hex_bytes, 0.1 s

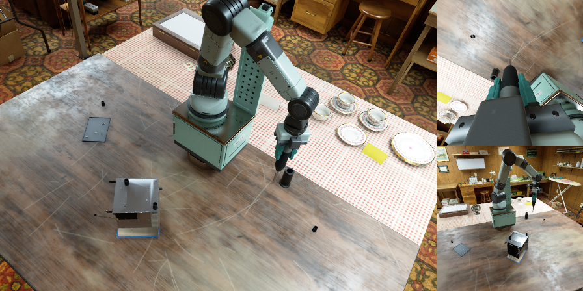R 302 869 751, 0 100 0, -99 0 -12, 35. Camera 1198, 8 75 66, 99 -10 0

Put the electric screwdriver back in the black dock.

74972785680D8137F3FFF
